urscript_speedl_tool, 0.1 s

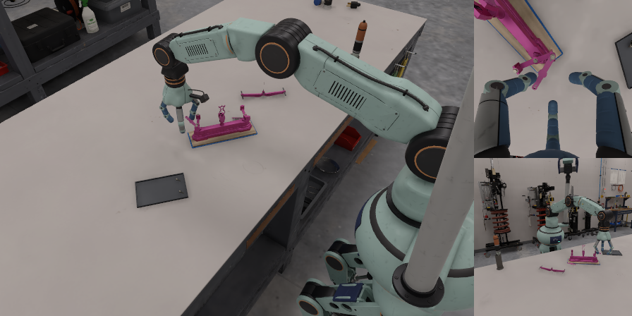R -182 750 873, 0 100 0, -77 0 -64, 59, tips 0 -38 147, 33 19 146, -33 19 146. Base. Camera 836, 0 73 69, 100 1 0

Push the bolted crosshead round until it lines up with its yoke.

speedl(in_tool([0.001, 0.012, 0.000, 0.00, 0.00, -0.09]), a=5)
rq_move(149)
set_thumb([0.000, 0.000, 0.000])
set_index([0.000, 0.000, 0.000])
set_middle([0.000, 0.000, 0.000])
set_base([0.000, 0.000, 0.00])
